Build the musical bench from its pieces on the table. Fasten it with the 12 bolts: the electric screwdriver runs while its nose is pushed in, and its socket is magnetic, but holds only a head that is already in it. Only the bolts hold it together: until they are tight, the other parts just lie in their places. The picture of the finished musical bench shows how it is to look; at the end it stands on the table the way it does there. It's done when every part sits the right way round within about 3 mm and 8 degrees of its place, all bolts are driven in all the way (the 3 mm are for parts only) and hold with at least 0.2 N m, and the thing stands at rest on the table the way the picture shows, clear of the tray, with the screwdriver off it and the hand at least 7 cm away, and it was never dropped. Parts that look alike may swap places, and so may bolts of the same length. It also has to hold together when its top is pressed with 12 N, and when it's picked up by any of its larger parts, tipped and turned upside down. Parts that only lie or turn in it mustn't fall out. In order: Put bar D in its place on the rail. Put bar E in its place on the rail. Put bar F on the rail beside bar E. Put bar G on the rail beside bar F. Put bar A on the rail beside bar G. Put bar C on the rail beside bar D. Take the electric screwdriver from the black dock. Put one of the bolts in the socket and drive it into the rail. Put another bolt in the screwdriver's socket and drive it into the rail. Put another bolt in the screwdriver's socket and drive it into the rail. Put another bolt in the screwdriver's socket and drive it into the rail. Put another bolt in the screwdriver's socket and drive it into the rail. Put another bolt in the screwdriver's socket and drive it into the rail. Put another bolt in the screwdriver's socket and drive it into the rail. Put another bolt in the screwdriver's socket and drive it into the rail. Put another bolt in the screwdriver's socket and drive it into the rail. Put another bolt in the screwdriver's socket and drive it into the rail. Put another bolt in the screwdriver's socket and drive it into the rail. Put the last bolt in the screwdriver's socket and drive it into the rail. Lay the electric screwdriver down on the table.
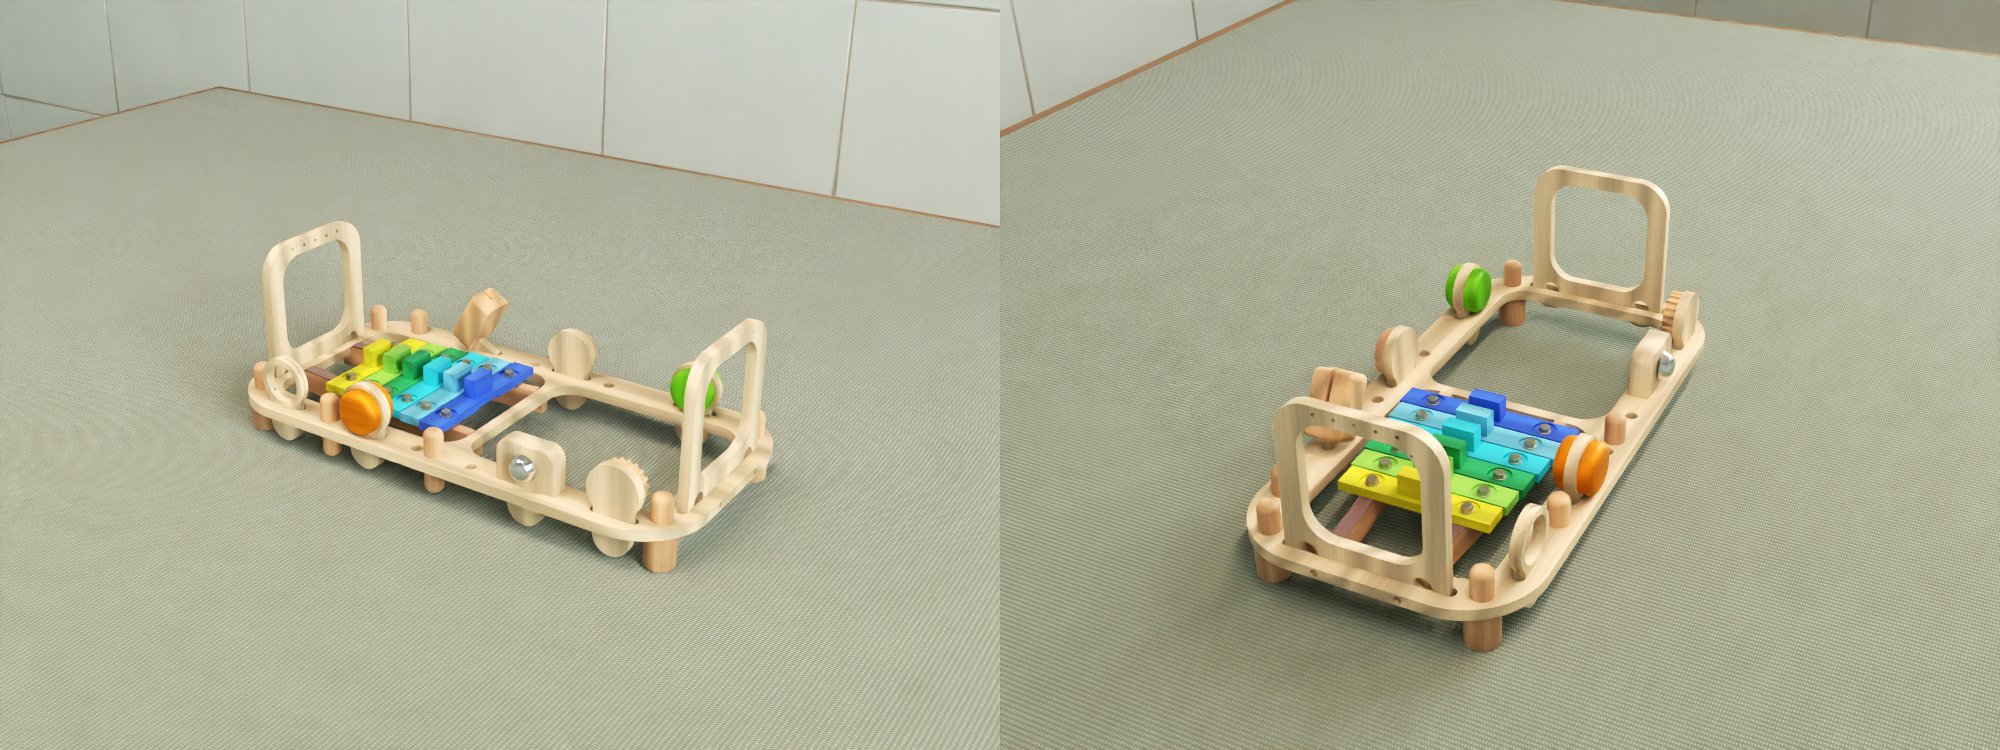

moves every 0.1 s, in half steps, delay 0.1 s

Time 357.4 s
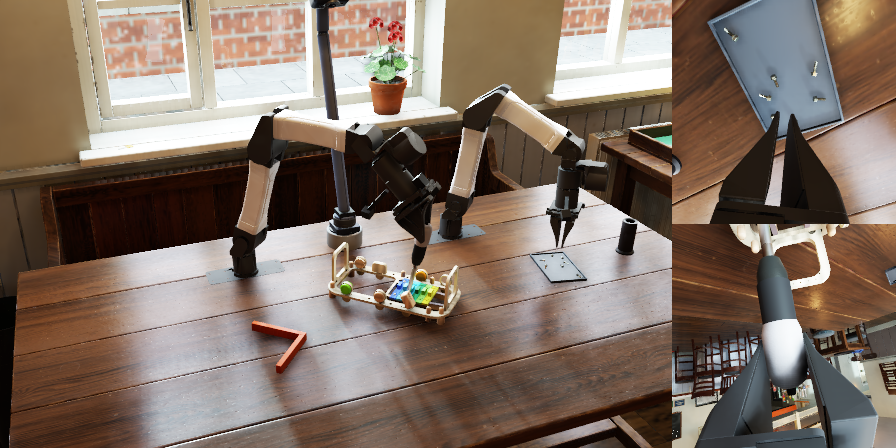C526 R552682619567569473543494590034 L645722675493600504407492536010

L520534528509476502500
L511528516504488501500
L504520507502494501500
hold
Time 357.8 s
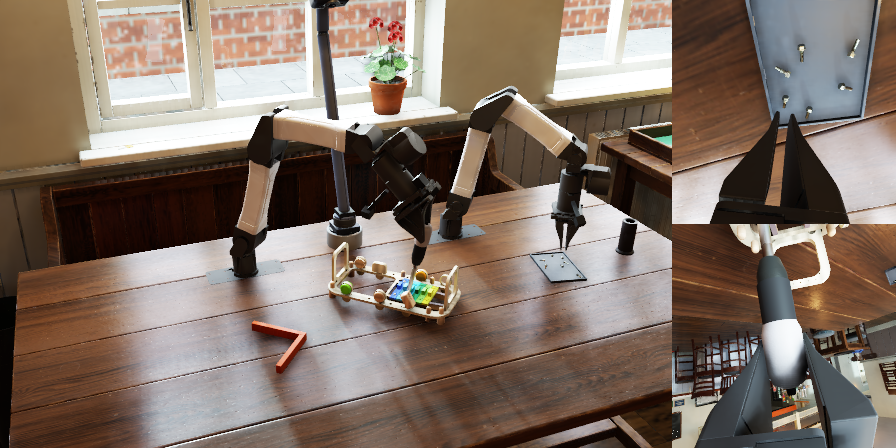C526 R552682619567569473543494590034 L648727679492599507403490522010

hold
hold
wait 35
L499504504500498500497
R508464492494500487500 L499502504
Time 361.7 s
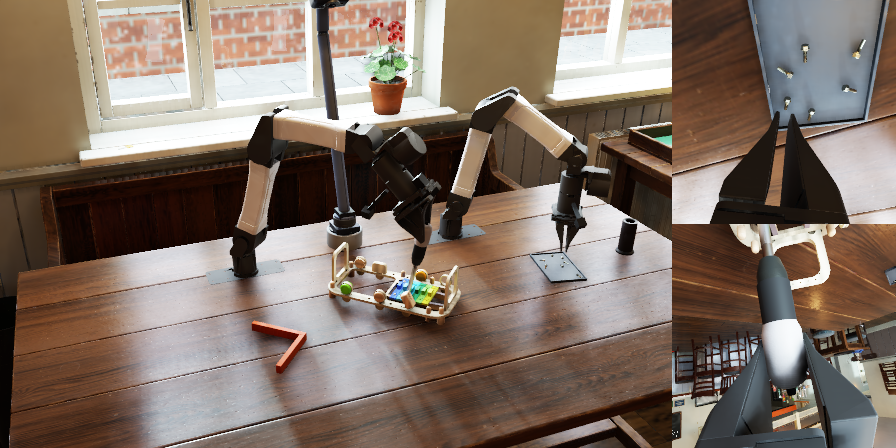C526 R552682619567569473543494590034 L649728679491599507403490521004

R503464487 L499500502499496498497
R503464489495498489500 L500500500499492498500
R506464490 L501502502499490498500
R509464495492500488500 L498508501499492498500
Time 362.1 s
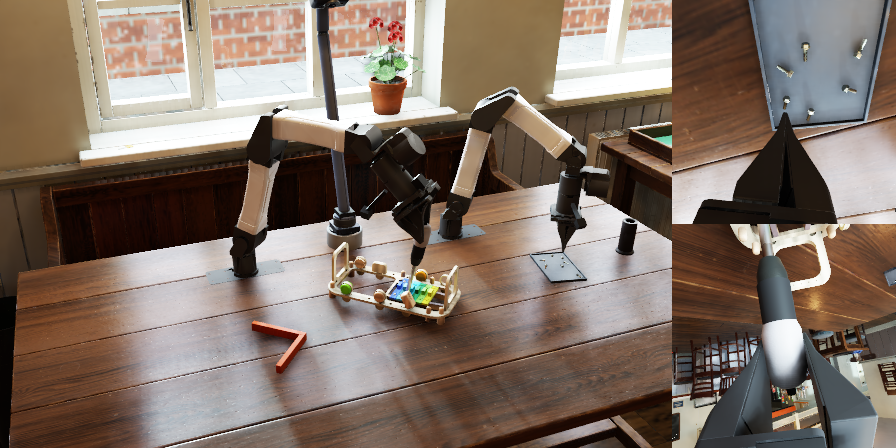C526 R551683618566570473543494590034 L648728679492599507402490518000

R514462498 L496516501500494500500
R513462496 L499518502
L498514499
R514462498 L496512495500500500500
